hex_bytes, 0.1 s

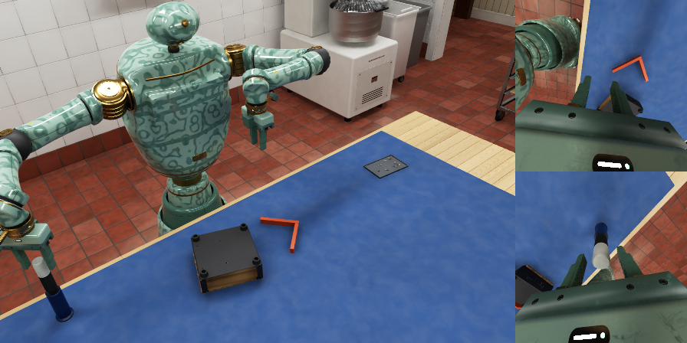R -592 796 739, 0 100 0, -100 0 6, 56. L -32 741 1182, 0 100 0, 60 0 -80, 36. Base. Camera 1008, -3 59 81, 100 5 0

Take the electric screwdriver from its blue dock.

7F78038A77FE8138038AF800800800800800800AC1800800800
